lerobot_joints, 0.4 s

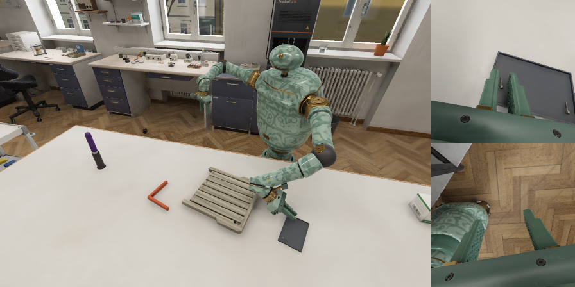R joints 133 80 -125 120 -119 100 -3, 412 -390 151, 0 0 -100, 17 -98 0, 58. L joints 90 51 -115 84 125 -144 40, 411 498 33, -48 70 -53, 82 57 0, 14. Torso joints 248. Base. Camera 977 821 823, -39 -71 -58, -88 47 0
{"right_j1.pos": 132.8, "right_j2.pos": 80.0, "right_j3.pos": -125.4, "right_j4.pos": 119.9, "right_j5.pos": -118.7, "right_j6.pos": 100.2, "right_j7.pos": -2.7, "right_grip.pos": 52, "left_j1.pos": 90.1, "left_j2.pos": 51.0, "left_j3.pos": -115.2, "left_j4.pos": 83.8, "left_j5.pos": 125.3, "left_j6.pos": -144.1, "left_j7.pos": 40.5, "left_grip.pos": 13, "t1.pos": 248.3, "forward.pos": 0.0, "left.pos": 0.0, "turn_left.pos": 0.0}

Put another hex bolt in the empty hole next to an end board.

{"right_j1.pos": 132.8, "right_j2.pos": 80.0, "right_j3.pos": -125.4, "right_j4.pos": 119.9, "right_j5.pos": -118.7, "right_j6.pos": 100.2, "right_j7.pos": -2.7, "right_grip.pos": 52, "left_j1.pos": 88.8, "left_j2.pos": 47.8, "left_j3.pos": -115.2, "left_j4.pos": 74.3, "left_j5.pos": 130.1, "left_j6.pos": -142.7, "left_j7.pos": 40.3, "left_grip.pos": 15, "t1.pos": 248.2, "forward.pos": 0.0, "left.pos": 0.0, "turn_left.pos": 0.0}
